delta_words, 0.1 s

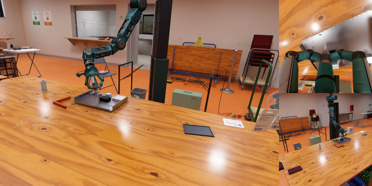R -273 380 1101, 25 96 -11, -19 16 97, 24, tips 0 -21 135, 18 11 134, -17 10 133. Base. Camera 494, 2 34 94, 100 -5 0

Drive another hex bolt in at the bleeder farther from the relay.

R right 0 close 15t500509494i481489485m516498490 B500500500
